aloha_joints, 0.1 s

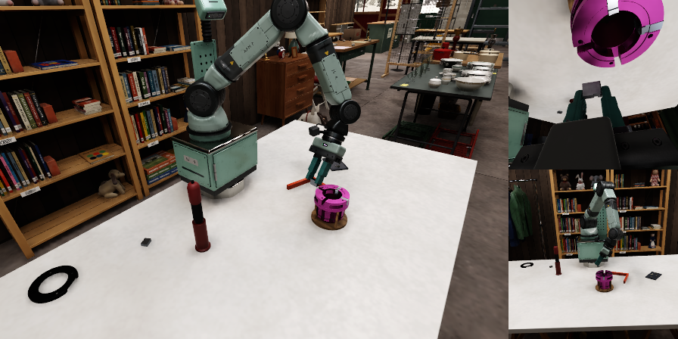R joints -30 43 -8 110 -28 50 -33, 396 36 163, -10 -53 -84, 98 -19 0, 25. Camera 724 -660 628, -55 67 -50, 78 63 -3
[-0.521, 0.753, -0.139, 1.921, -0.487, 0.871, -0.582, 0.27]

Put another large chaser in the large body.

[-0.563, 0.787, -0.116, 1.887, -0.509, 0.865, -0.582, 0.00]
